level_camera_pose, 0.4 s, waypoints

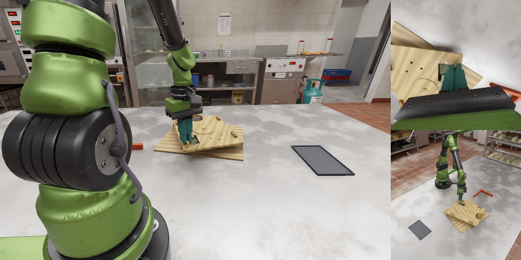R -33 251 486, 1 100 -1, -84 1 -54, 5. Camera 314, -1 43 90, 100 1 0
R492563371501600499416501446005

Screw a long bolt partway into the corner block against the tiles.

R491563371500600499400500493006
